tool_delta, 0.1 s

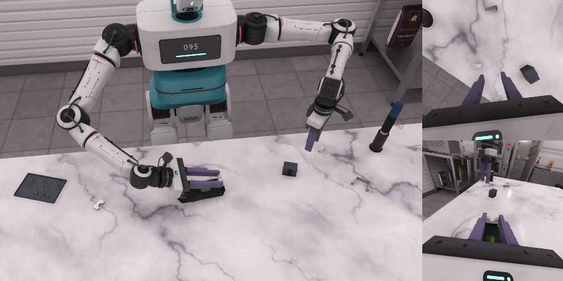R 25 1004 702, 91 35 21, 23 0 -97, 34. L 371 998 857, 0 100 0, -58 0 -81, 48. Base. Camera 1821, 0 76 66, 100 0 0

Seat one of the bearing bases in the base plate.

R490500505500500500466 L522467511500500510500 B500500500
